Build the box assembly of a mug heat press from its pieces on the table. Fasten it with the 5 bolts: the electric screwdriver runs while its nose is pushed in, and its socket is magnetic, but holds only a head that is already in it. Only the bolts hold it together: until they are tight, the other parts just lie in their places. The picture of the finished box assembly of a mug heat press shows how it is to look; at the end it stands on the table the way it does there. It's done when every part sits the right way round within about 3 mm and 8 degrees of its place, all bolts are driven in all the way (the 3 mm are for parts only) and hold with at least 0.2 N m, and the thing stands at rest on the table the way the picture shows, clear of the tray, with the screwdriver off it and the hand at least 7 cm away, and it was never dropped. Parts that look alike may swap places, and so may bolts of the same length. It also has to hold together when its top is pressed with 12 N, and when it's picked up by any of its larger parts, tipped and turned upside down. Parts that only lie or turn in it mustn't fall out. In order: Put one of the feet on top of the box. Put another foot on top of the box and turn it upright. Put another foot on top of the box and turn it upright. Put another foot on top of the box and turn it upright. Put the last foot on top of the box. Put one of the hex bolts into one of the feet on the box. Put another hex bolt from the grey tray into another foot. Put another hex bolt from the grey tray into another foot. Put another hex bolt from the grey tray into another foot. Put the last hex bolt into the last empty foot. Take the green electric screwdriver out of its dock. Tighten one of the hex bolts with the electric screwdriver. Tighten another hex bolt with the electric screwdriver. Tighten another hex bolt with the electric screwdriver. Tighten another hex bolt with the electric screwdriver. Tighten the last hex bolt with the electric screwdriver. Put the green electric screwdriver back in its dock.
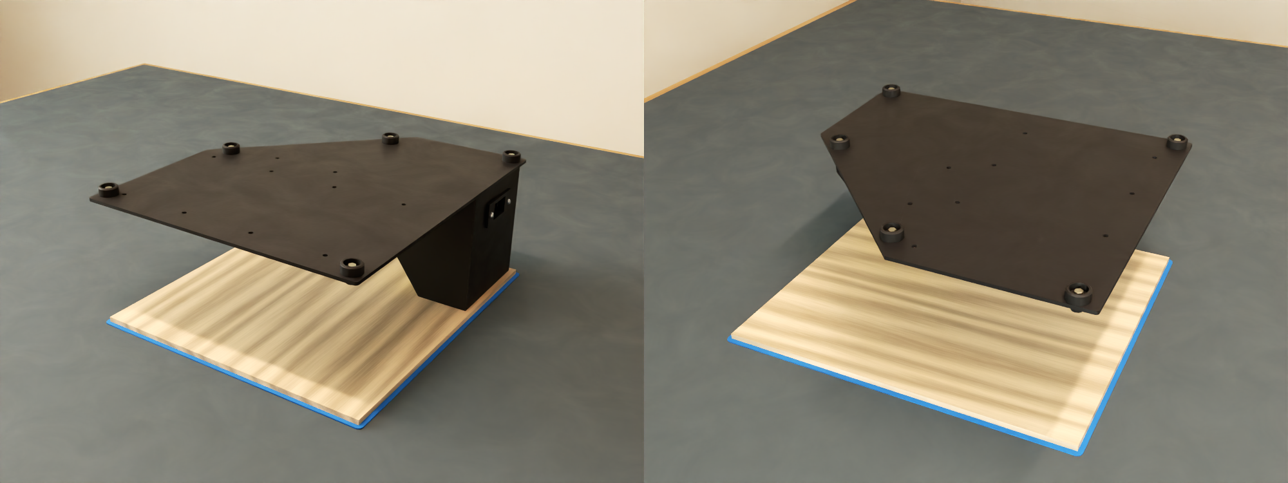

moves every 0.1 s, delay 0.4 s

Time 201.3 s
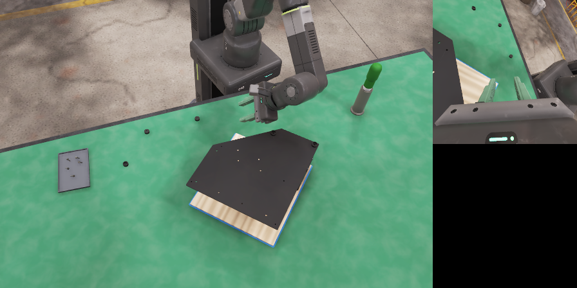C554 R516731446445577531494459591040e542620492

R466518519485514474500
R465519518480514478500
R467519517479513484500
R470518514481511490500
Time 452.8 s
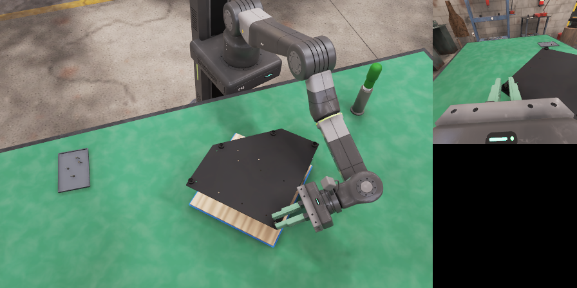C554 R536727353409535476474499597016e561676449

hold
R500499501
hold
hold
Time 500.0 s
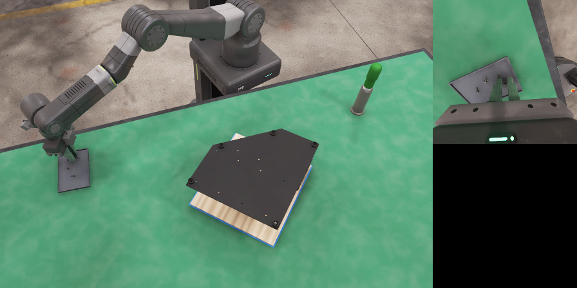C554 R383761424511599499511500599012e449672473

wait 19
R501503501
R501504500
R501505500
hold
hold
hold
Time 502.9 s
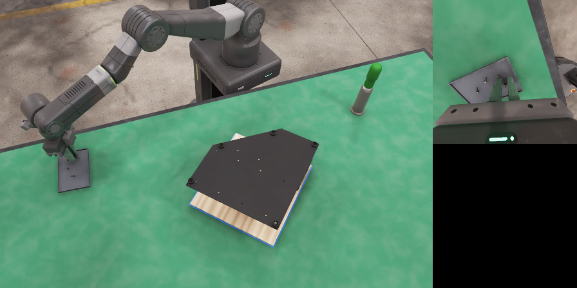C554 R383762424511599499511500599011e449672472

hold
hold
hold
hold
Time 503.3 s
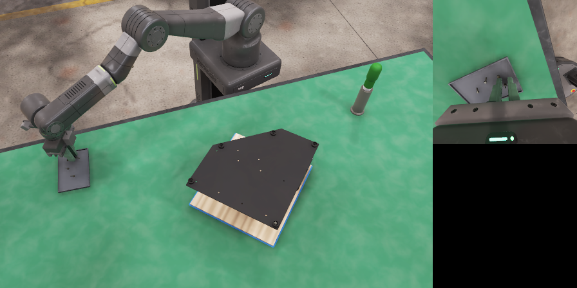C554 R383762424511599499511500599012e449672473

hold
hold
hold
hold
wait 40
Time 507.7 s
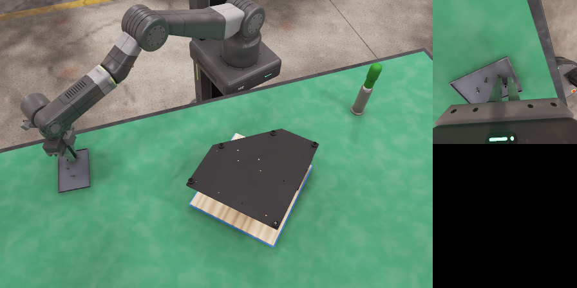C554 R383762424511599499511500599012e449672473

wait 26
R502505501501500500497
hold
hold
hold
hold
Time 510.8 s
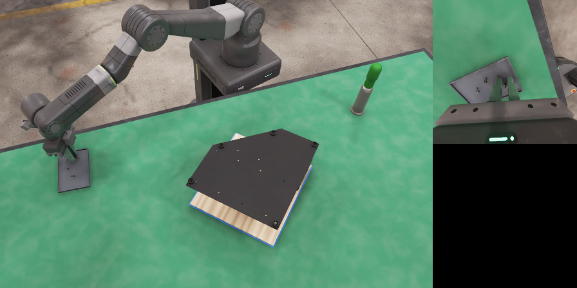C554 R383762424511599499511500599012e449672473

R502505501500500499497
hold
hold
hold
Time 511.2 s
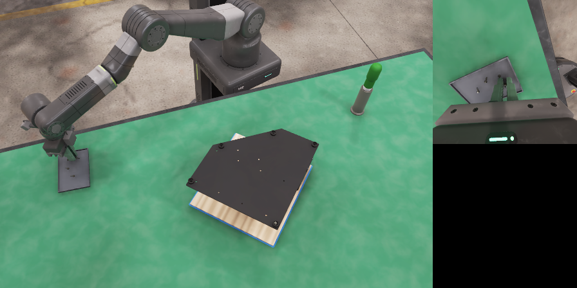C554 R383762423510599499511500599007e449672472

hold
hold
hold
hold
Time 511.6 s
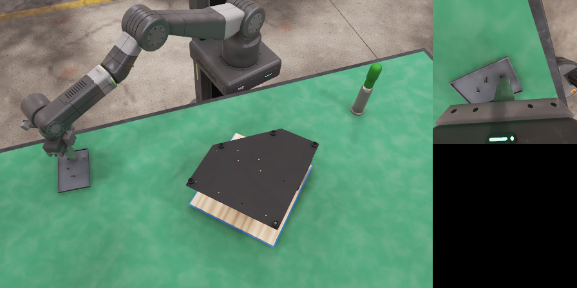C554 R383762423511599499511500599000e449672473

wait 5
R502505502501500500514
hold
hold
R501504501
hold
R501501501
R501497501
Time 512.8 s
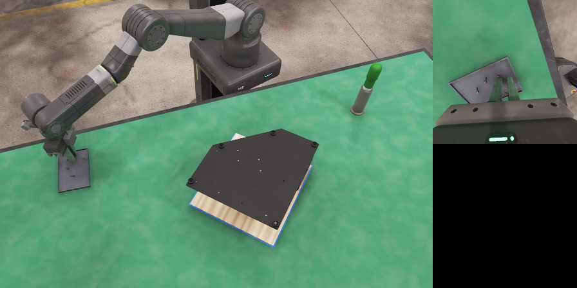C554 R383762424510599499511500599014e449671473

R501492501
R501487501
R501487501
R501491501
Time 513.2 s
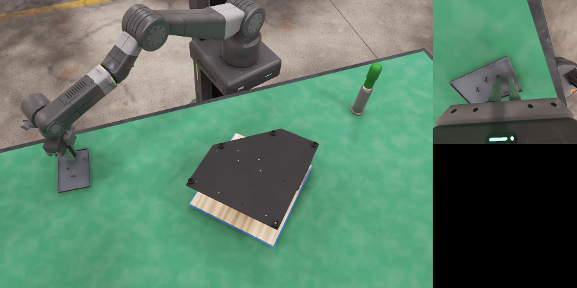C554 R383761424511599499511500599014e449672473

hold
R501498500
hold
hold
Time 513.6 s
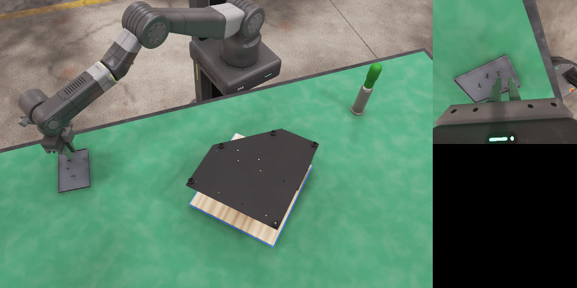C554 R383757424511599499511499599014e450669473

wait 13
R501498501
R501494501
R501490501
R500487501
R500489501
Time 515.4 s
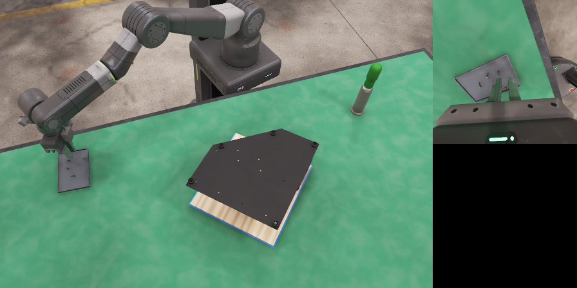C554 R383756424511599500511499599014e450669473

R501501500
R501512500
R501514500
R501507501
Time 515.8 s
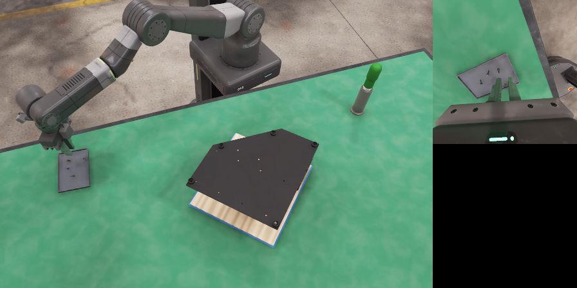C554 R383753424511599500511499599014e450668474

R501503501
hold
hold
hold
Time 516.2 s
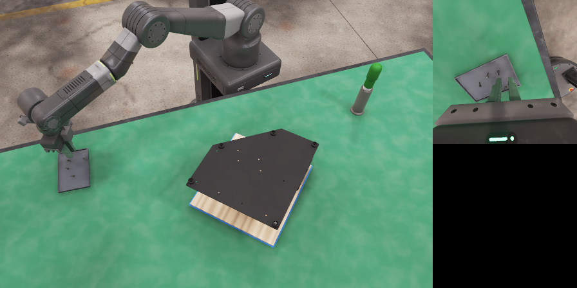C554 R383756424511599500511499599014e450669473

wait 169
R501498501
R501493500
R499487499
R492484496
R485487494500501500500
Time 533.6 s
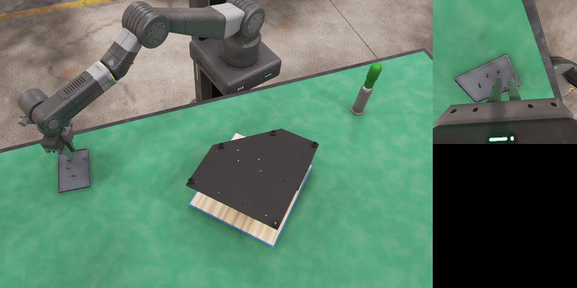C554 R383757424511599500511499599014e450669473

R486501494
R491513496
R496514498
R499509499
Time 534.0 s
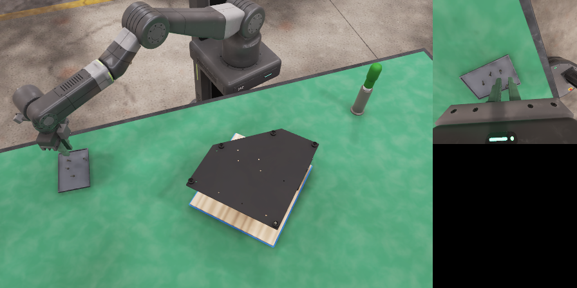C554 R379752422511599500511499599014e448673473

R501504500
hold
hold
hold
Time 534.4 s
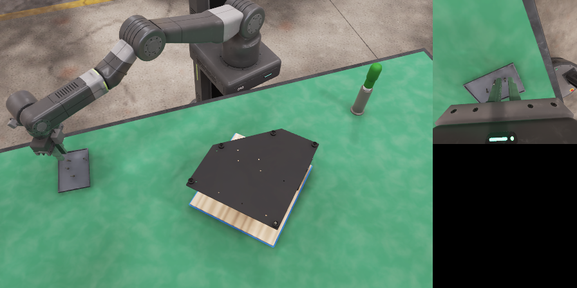C554 R376757421511599500512499599014e446680471

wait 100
R501500501500500500503
R501502501500501500500
R501506501
R501508501500502500500
R501508501500502500497
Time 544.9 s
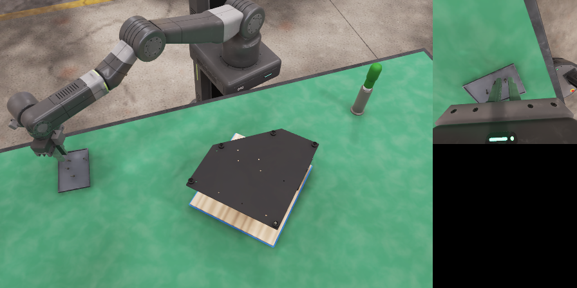C554 R377757421511599500512499599014e446680471

R501506501
R501505501
R501503501
R501502501
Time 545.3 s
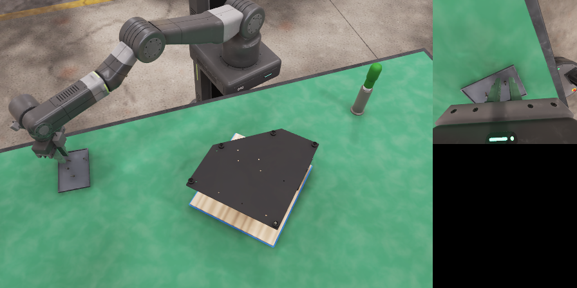C554 R377760421511599500514499599017e446681471

hold
R501500500
hold
hold
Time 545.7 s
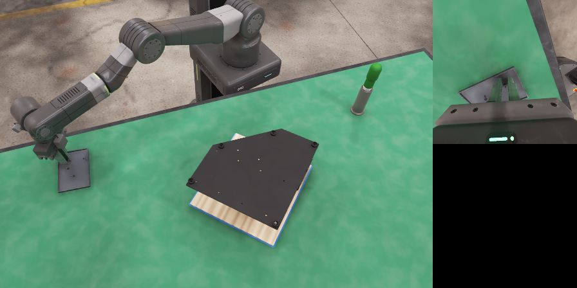C554 R377762421511599499514499599012e446681471

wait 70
R501500500500500500497
hold
hold
R501500501499500500508
hold
R501500501500500500497
hold
R501500500500500500497
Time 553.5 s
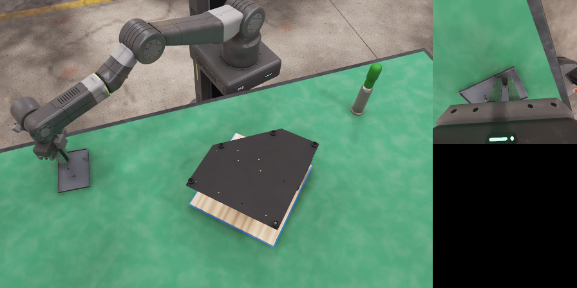C554 R377762421511599500514499599012e446682471

hold
R501500501
hold
hold
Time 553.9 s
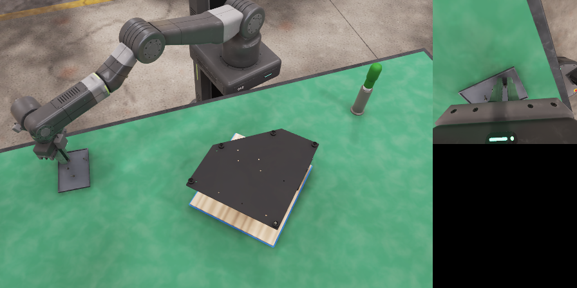C554 R377762421511599499514499599006e446681471

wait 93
R501499501500500500497
R501494501
R502487500
R503474500
R507465501501500500500
R519461501502499501500
R532462501503499501504
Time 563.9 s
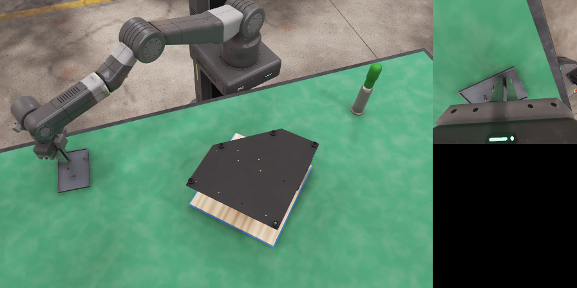C554 R377762421511599499514499599006e446681471

R542469502505498502500
R548479502507498502500
R551486502507498503500
R552489503507497503500
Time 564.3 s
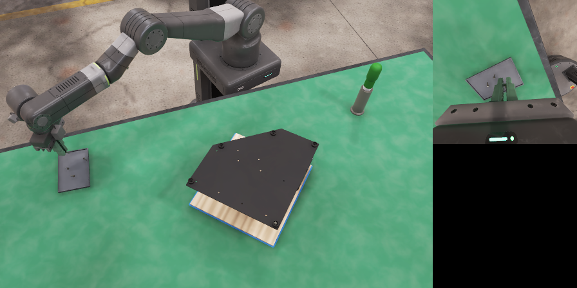C554 R380749421511599500514499599006e449671472

R553491503507497504500
R552492502507497505500
R552491501506497505500
R552490501505497505500
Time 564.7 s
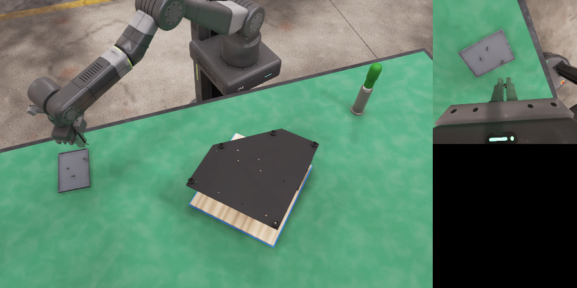C554 R400739422507599508511491599006e464652473

R552490502505497506500
R551490502505496507500
R551491501504496507500
R550491501503496507500
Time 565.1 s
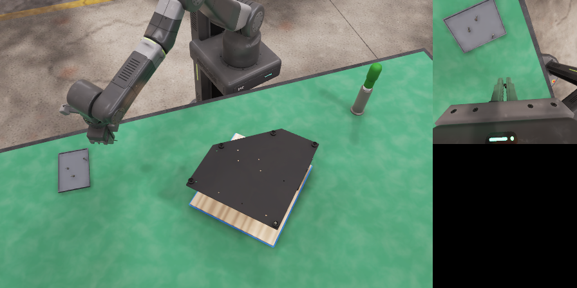C554 R422735422499598518508482598006e479640474

R550490501503496507500
R551490501503496508500
R551491501502496508500
R551491501501495508500
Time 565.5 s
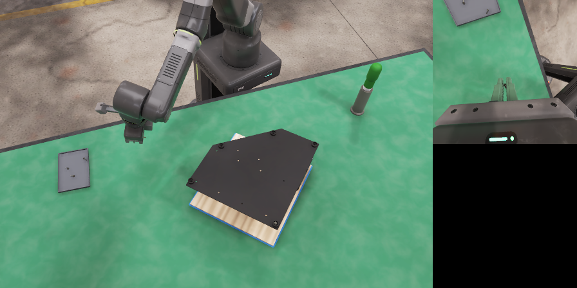C554 R444731423488596524504476597006e495631477

R550491501500495508500
R550490501500495508500
R550490500499495508500
R550489499498495508500
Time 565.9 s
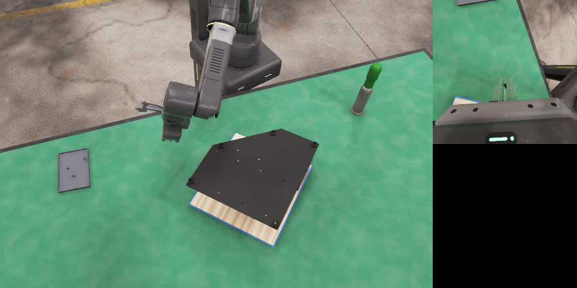C554 R465727423475593526501473596006e509625481

R549490500498494508500
R549490501498494508500
R550490500496494508500
R551490499496494507500
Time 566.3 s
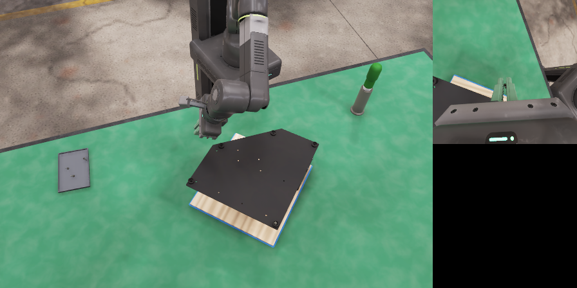C554 R487723422461589523497473596006e522621485

R551490499496493507500
R551490498495493507500
R551490499494493507500
R551491499494493506500
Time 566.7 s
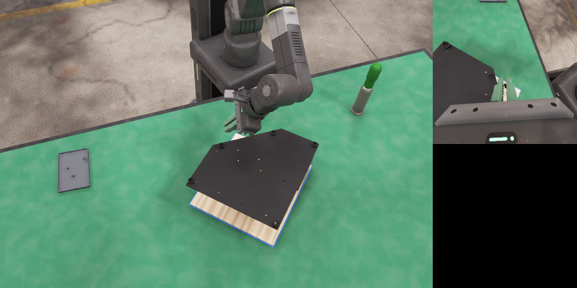C554 R511719422447584514491478597006e537619491

R551491499493493505500
R551490498493492505500
R551490498493492505500
R552492498493492505500
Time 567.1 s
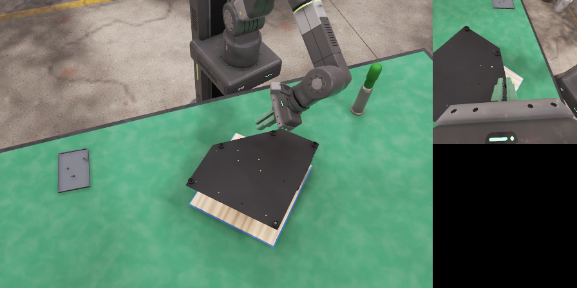C554 R533714421437578502483484597006e548620494

R552497498493492504500
R550503498494493502500
R541514499495495501500
R530524499497497501500
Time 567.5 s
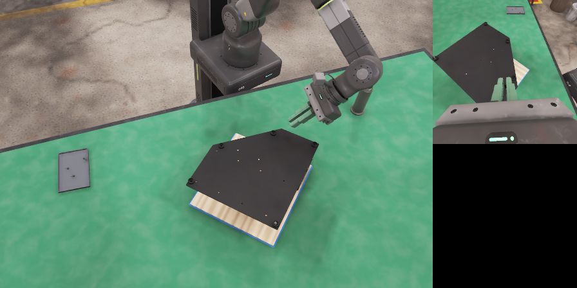C554 R553711420433573488474491596006e555621497

R516527500498498500500
R505525500
R500518501
R499511501
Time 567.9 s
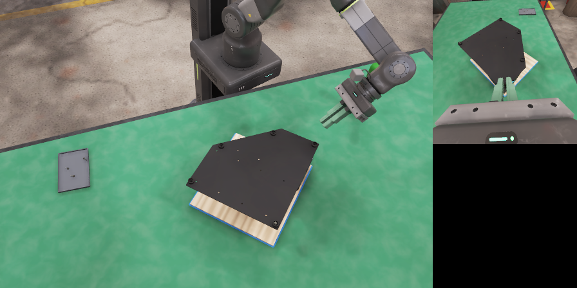C554 R576714419431568474464499593006e569628496

R499504501500500500500
hold
hold
hold
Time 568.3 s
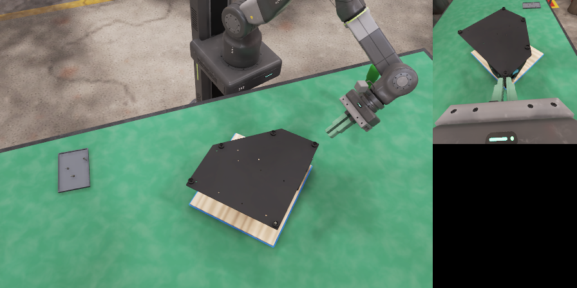C554 R579723419432568473463500593006e572631494

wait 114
R496500499
R493500498
R488500497
R485500495
R484500494
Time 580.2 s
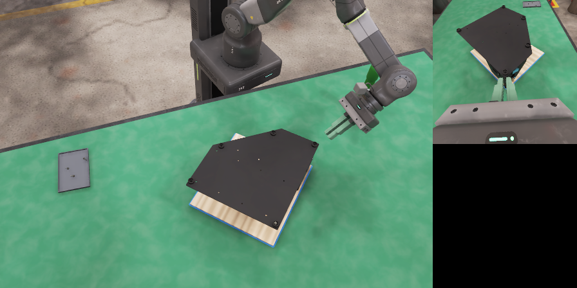C554 R579724419432568473463500593006e573632494

R485500495
R487501497
R489501497
R492502498
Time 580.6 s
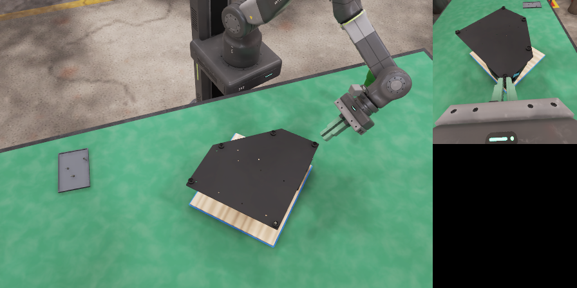C554 R573725417432568473463500593006e570631493

R495503499
R498503500
R499502500
hold
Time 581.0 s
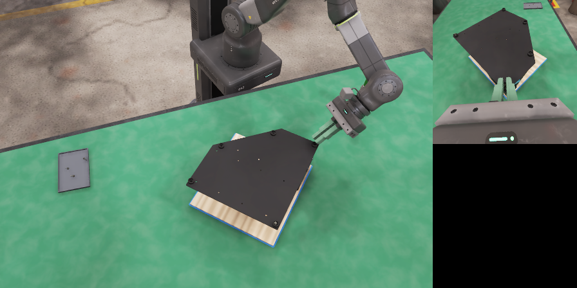C554 R569725415432568473463500593006e568630492

hold
hold
hold
hold
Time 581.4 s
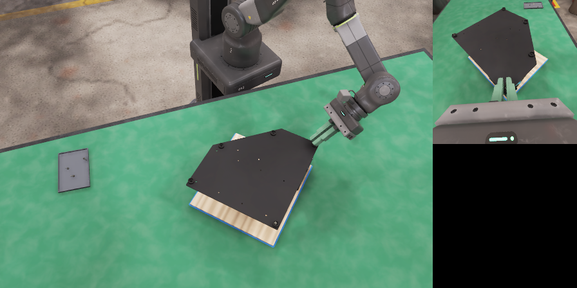C554 R568727415432568473463500593006e568631491

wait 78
R499500501
R499502501
hold
R500501500
R500501500500500501500
R500501501498500505500
R500501501496500509500
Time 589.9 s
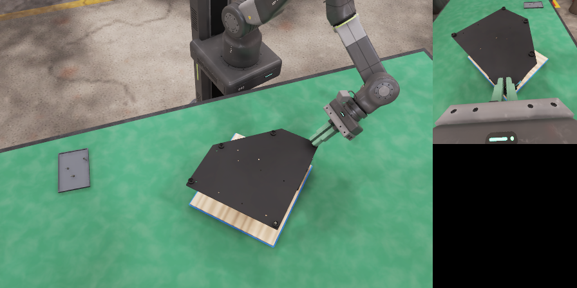C554 R568727415432568473463500593006e568631491

R500499501495500511500
R501499501495500512500
R501499501496500512500
R501499501496500512500
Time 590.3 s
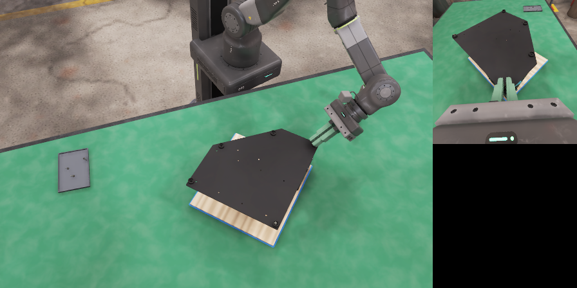C554 R568728415427562471463500593006e571633490

R501499502495500512500
R501499502495500511500
R501499501497500507500
R500500501
